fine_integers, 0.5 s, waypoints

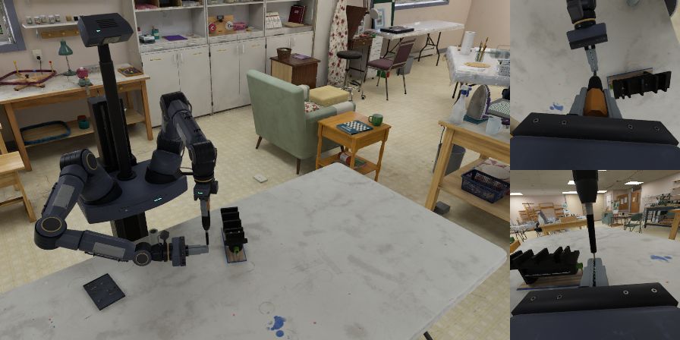R 581 70 128, 42 90 -6, 91 -42 -1, 2. L 586 79 307, 0 0 -100, -74 67 0, 28. Base. Camera 1550 -423 1081, -70 52 -50, 59 81 1
58056,6966,12846,-15794,-9975,-14819,166,58628,7949,30723,12691,-28687,-6,2792,0,0,0

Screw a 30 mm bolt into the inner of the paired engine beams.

58027,6993,12869,-15779,-9973,-14839,32,58559,7860,30740,25117,-18945,23,0,0,-1,0
